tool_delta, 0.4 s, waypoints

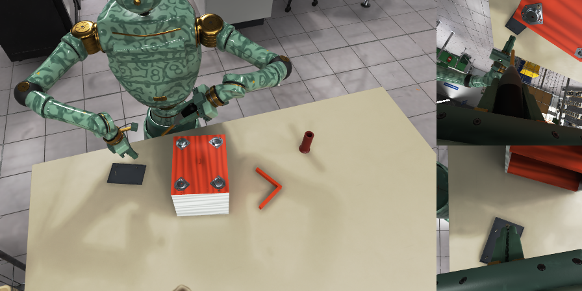R -348 1079 722, 33 95 2, 47 -14 -87, 2. L -136 859 734, -84 53 -13, 26 17 -95, 36. Base. Camera 1219, -1 82 58, 100 2 0

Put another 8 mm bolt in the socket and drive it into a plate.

R566531460494523548501 L504499521502493499490 B500500500
